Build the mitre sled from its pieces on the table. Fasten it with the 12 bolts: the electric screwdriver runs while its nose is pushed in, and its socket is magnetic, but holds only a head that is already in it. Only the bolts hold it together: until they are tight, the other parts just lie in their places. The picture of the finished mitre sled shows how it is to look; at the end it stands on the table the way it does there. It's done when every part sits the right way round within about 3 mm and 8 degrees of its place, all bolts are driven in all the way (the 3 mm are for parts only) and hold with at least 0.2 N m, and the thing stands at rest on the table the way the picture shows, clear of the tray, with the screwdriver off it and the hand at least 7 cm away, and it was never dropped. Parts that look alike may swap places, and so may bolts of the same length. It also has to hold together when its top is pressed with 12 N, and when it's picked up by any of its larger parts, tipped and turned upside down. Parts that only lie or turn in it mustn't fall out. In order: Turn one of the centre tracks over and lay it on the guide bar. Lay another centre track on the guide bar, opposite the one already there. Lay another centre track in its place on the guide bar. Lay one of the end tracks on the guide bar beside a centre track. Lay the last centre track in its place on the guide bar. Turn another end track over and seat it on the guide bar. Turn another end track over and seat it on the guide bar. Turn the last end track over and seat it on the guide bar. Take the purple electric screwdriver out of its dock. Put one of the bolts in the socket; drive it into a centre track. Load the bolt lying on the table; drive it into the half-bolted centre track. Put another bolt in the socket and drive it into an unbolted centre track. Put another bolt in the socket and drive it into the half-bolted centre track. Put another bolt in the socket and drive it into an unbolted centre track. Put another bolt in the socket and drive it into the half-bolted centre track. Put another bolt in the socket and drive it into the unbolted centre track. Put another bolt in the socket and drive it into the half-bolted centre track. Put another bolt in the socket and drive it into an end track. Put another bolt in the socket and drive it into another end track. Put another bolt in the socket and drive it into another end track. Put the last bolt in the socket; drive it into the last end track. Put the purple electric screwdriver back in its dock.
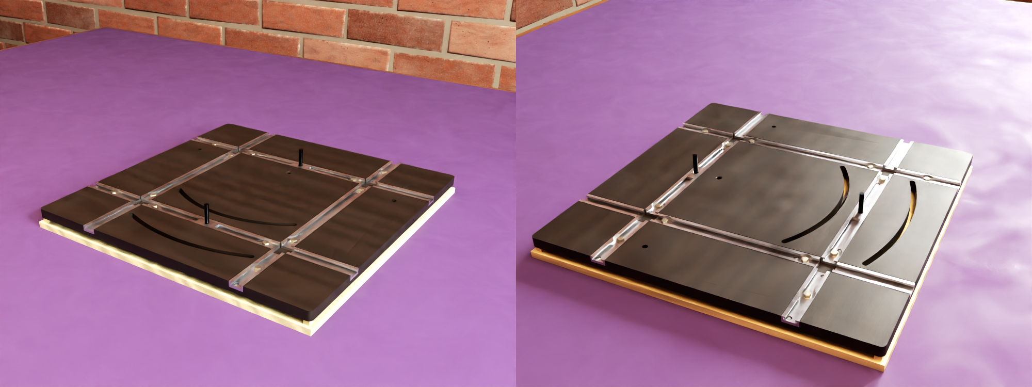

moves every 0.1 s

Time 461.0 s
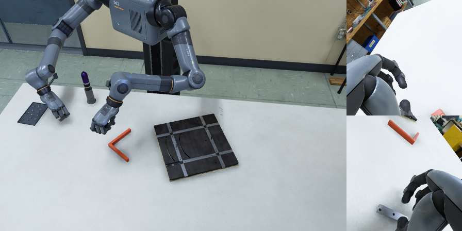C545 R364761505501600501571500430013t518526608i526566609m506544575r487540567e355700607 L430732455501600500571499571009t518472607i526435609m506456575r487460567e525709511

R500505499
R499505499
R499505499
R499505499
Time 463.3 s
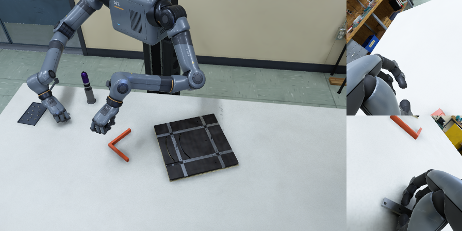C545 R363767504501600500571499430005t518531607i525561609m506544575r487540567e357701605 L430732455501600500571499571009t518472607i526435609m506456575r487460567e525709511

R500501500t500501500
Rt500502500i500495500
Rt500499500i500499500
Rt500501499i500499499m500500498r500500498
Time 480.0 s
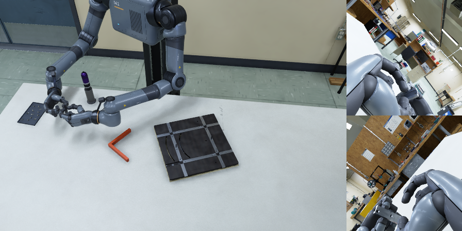C545 R374734488580499441441501420012t517527607i526566609m506544574r487540567e382723620 L380730486422499563563499578001t517466608i525442609m506456569r487459561e504725529

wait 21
Li500503498
hold
hold
hold
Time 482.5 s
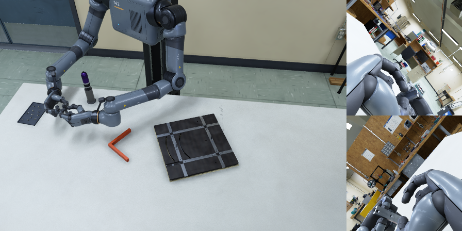C545 R374734488580499441441501419012t517527607i526566609m506544574r487540567e382723620 L380730486422499563563499578001t517467608i525443609m506456569r487459561e504725529

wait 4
Li500502499
hold
R498500501 L502500499
R496500503 L504500497
R494501505500500501500 L506501495
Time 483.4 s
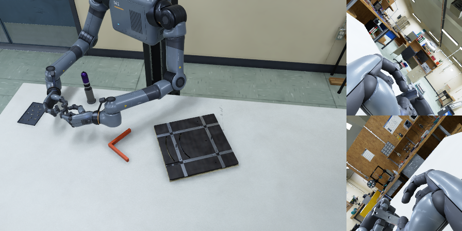C545 R373735489580499441441500420012t517527607i526566609m506544574r487540567e381723620 L381730485422499563563499578001t517467608i525443609m506456569r487459561e504725529

R491500506501499502500 L509502494
R488496507503498505500e483491506 L514503492499499499500
R485491507506496509500 L519503490498497497500
R486485508509494514500 L523503489496496495500
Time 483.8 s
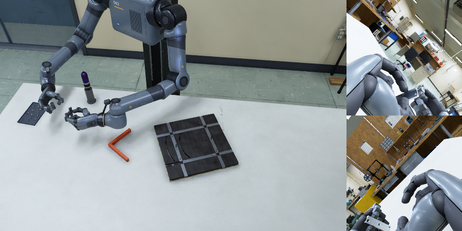C545 R368733492583511445444500417012t517527607i526566609m506544574r487540567e375719622 L388732481420503560560499580001t517467608i525443609m506456569r487459561e508724529

R487479508511493518500 L525502489495495494500
R487476507512491522500 L527502489495493492500
R488474505513490524500 L527503488495492492500
R489473505513491525500 L527503489495493492500t501497499
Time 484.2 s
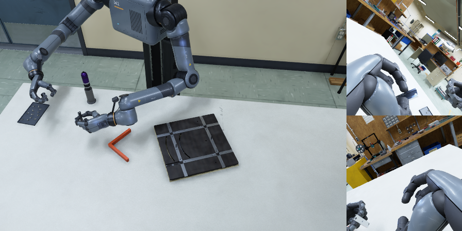C545 R362723496579548461456500410012t517527607i526566609m506544574r487540567e358705625 L399734475416517551552499586001t517467608i525443609m506456569r487459561e520723530

R489473505512492525500 L527503489495493491500
R489474505511493526500 L527503490495492491500
R488474506510494527500 L527503491495492491500
R489474507510495527500 L528503490496492490500
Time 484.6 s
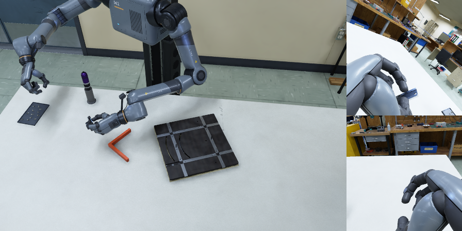C545 R356713499555581479465499406012t517527607i526566609m506544574r487540567e348691622 L412736470414533539541499591001t517467608i525443609m506456569r487459561e530721534

R490474507510496527500 L527503490496493490500
R490475506509497527500 L527504489496493491500
R490476505509498527500 L527505489497492491500
R492479505508499523500 L526504489497492490500
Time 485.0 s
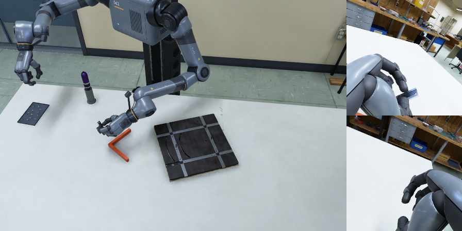C545 R350703502519598493469500405012t517527607i526566609m506544574r487540567e343679618 L424738465416548527530498595001t517466608i525443609m506456569r487459561e534721540

R493483505506499519500 L525503490497493490500
R495489503504499513500 L526504489498493490500
R497493501503499508500 L527504489498492490500
L527504489498492490500
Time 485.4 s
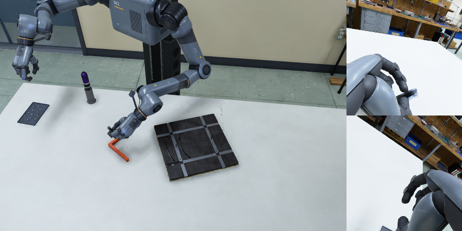C545 R348699504502600499470500405012t517527607i526566609m506544574r487540567e341674615 L436740459422561515518498598001t517466608i525443609m506456569r487459561e536721545

R500499500500500501500 L526504489498493490500
L526504489499493489500
L527504489499492489500
L527503490499492489500
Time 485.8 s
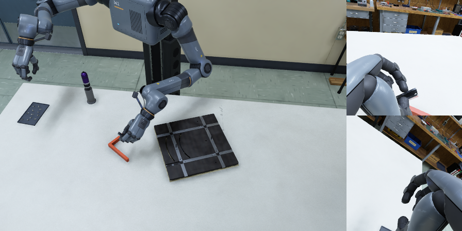C545 R348699504502600499470500405012t517527607i526566609m506544574r487540567e341674615 L448743454432573506506498600001t517466608i525443609m506456569r487459561e537721547

L527503490500493490500
L527503489500493490500
L526504488500492489500
L527504488500492489500
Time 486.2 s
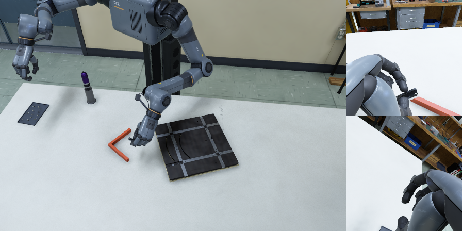C545 R348699504502600499470500405012t517527607i526566609m506544574r487540567e341674615 L461744449444583498494498600001t517466608i525443609m506456569r487459561e538720548

L527503488501493489500
L526503488502493490500
L526503487501492490500
L526504488501492489500e504496491
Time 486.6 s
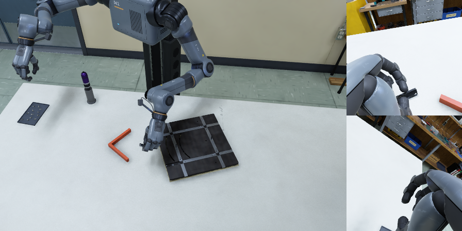C545 R348699504502600499470500405012t517527607i526566609m506544574r487540567e341674615 L473746443458591494482498598001t517466608i525443609m506456569r487459561e539719545

L526504489502493489500
L526504488503493490500
L525504488503492490500
L526504488503492490500
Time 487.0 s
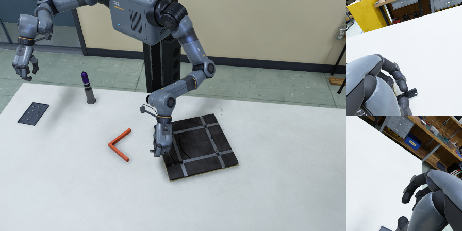C545 R348699504502600499470500405012t517527607i526566609m506544574r487540567e341674615 L485748438474596494471498596001t517466608i525443609m506456569r487459561e540717540

L527504488503492490500
L526505489503493490500
L523506489503494491500t500497499
L519509491503495492500
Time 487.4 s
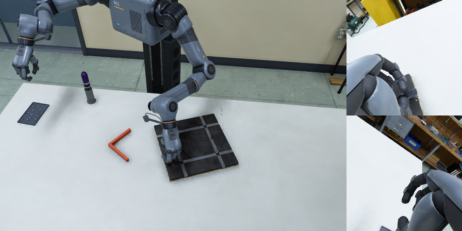C545 R348699504502600499470500405012t517527607i526566609m506544574r487540567e341674615 L497751433488599497461498592001t517466608i525443609m506456569r487459561e540716535

L515511493502496494500
L510512496502497496500
L505511497
L501508499
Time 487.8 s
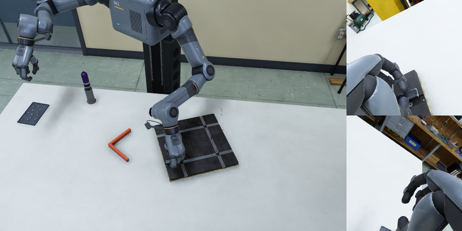C545 R348699504502600499470500405012t517527607i526566609m506544574r487540567e341674615 L501756431493600499458498591000t517466608i525443609m506456569r487459561e539716533

L500506500
Le502499500
hold
L500500500
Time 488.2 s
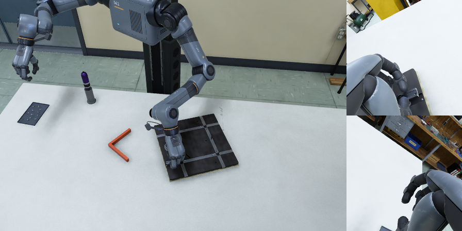C545 R348699504502600499470500405012t517527607i526566609m506544574r487540567e341674615 L501757431493600499458498591000t517466608i525443609m506456569r487459561e539716533

L500500500500499500500
hold
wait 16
Lt501497499
hold
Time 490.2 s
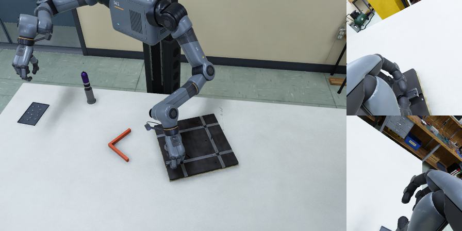C545 R348699504502600499470500405012t517527607i526566609m506544574r487540567e341674615 L501757431493600499457498590000t517466608i525443609m506456569r487459561e539716533

hold
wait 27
L500501500
L499502501
L498503501
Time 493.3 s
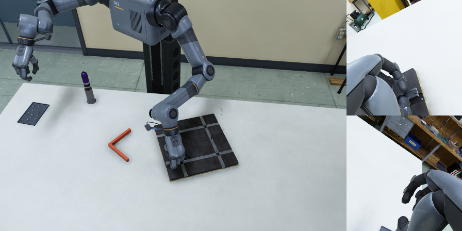C545 R348699504502600499470500405012t517527607i526566609m506544574r487540567e341674615 L501758431493600499457498590000t517466608i525442609m506456569r487459561e539716533

L498505501
L499506501500501500500
L499505501
L500505501
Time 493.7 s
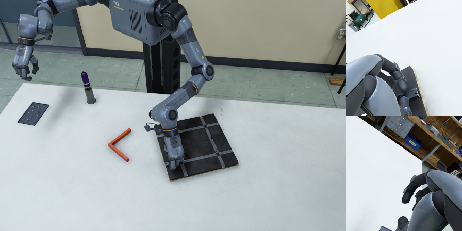C545 R348699504502600499470500405012t517527607i526566609m506544574r487540567e341674615 L500760431493600499458498591000t517466608i525442609m506456569r487459561e539716534

L500505501
L500506500
L499506500
L499505500
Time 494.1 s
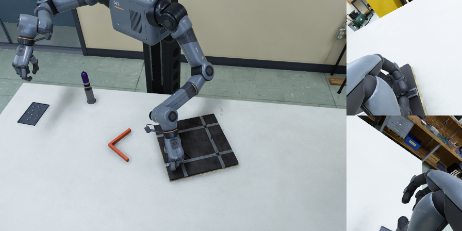C545 R348699504502600499470500405012t517527607i526566609m506544574r487540567e341674615 L500762432493600499458498591000t517465607i525442609m506456569r487459561e538717534

L500499500
hold
hold
Li500501500
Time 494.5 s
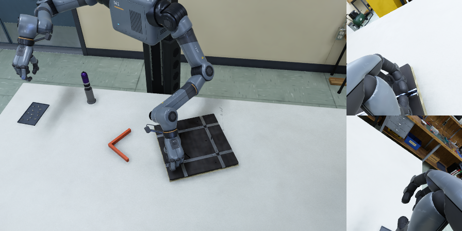C545 R348699504502600499470500405012t517527607i526566609m506544574r487540567e341674615 L500762432493600499458498591000t518464607i525444608m506456569r487459561e538717534

Li500501500
hold
Lt500499500i500501500
Li500501500
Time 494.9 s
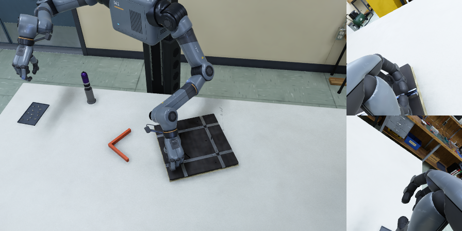C545 R348699504502600499470500405012t517527607i526566609m506544574r487540567e341674615 L500762432493600499458498591000t518463607i525445608m506456569r487459561e538717534

hold
Lt500499500i500501500
Lt500499500
Li500501500
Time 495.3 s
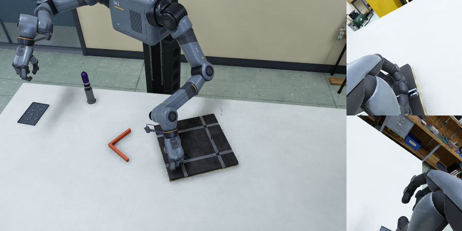C545 R348699504502600499470500405012t517527607i526566609m506544574r487540567e341674615 L500762432493600499458498591000t518462607i525446608m506456569r487459561e538717534

Lt500499500
Li500501500
Lt500499500
Li500501500
